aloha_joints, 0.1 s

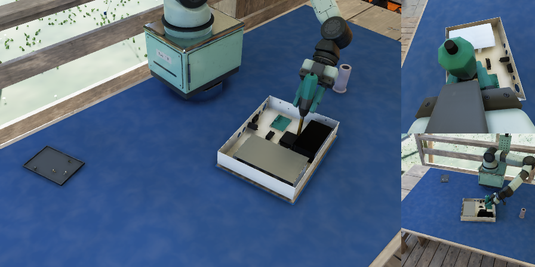R joints -80 84 -70 111 42 42 74, 423 36 139, 19 -72 -66, -97 -26 0, 38. Camera 876 -760 830, -55 49 -68, 67 74 0
[-1.388, 1.471, -1.222, 1.943, 0.725, 0.736, 1.297, 0.41]

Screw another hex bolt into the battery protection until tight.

[-1.391, 1.473, -1.220, 1.943, 0.726, 0.736, 1.299, 0.30]
